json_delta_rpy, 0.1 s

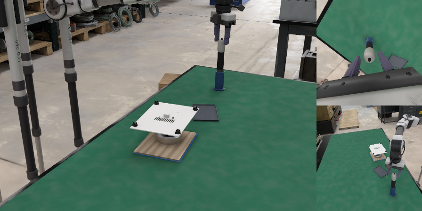R 773 392 227, 0 0 -100, 87 -50 -1, 52. Base. Camera 1331 -1240 670, -43 81 -40, 88 47 -1

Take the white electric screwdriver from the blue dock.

{"arm": {"position": {"x": -0.2, "y": 0.0, "z": -9.4}}}
